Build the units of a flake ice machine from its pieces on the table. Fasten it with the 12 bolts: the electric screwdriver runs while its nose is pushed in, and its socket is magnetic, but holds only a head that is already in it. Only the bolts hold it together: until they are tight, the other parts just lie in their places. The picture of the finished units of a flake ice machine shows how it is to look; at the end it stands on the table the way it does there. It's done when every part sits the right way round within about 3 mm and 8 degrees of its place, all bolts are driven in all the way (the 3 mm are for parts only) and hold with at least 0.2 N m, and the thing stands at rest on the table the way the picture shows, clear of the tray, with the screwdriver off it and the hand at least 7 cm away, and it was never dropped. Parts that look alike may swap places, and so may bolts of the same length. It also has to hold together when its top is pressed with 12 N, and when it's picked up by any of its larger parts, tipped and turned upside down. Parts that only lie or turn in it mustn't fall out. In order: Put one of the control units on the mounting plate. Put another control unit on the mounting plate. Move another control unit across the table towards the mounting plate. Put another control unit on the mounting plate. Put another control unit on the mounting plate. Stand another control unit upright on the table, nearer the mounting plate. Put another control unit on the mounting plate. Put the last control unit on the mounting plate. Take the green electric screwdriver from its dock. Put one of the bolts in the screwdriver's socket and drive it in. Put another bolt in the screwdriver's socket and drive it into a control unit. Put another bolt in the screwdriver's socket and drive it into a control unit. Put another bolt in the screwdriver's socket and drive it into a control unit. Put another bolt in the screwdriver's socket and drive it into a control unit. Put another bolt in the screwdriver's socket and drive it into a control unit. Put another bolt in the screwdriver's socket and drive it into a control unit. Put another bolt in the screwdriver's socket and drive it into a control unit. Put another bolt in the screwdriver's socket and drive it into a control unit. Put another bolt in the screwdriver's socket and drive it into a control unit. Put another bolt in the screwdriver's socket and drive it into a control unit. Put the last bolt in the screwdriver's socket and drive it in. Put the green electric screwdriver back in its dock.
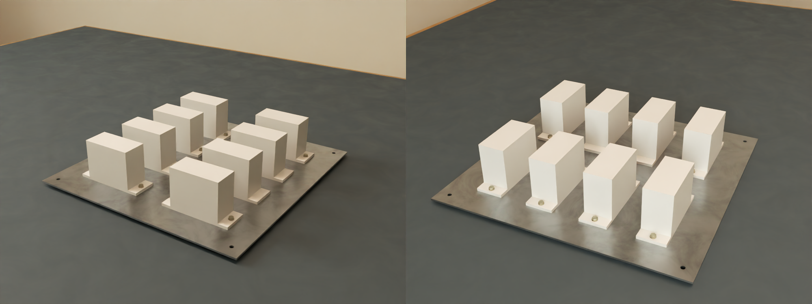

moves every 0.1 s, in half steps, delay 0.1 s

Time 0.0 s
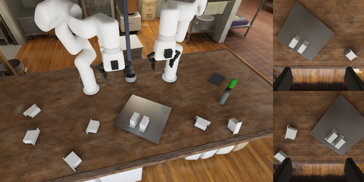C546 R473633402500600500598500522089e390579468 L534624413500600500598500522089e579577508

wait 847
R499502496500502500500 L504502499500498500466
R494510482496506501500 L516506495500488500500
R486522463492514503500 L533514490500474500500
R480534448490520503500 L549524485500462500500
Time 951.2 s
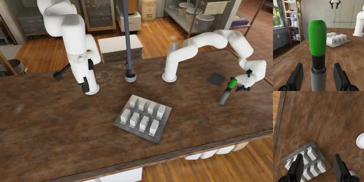C546 R438627380491600496446499584055e399578478 L667682437411500454454500589056e642628491

L516500508
hold
hold
hold
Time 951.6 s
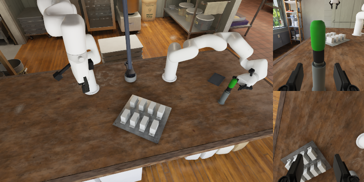C546 R438627380491600496446499584055e399578478 L671682439411500454454501589056e643633493

hold
hold
hold
hold
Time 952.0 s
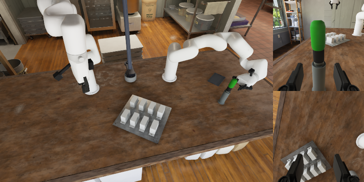C546 R438627380491600496446499584055e399578478 L671682439411500454454500589056e643633493

hold
hold
hold
hold
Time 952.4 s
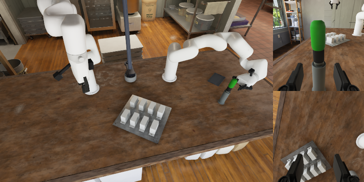C546 R438627380491600496446499584055e399578478 L671682439411500454454500589056e643633493

done
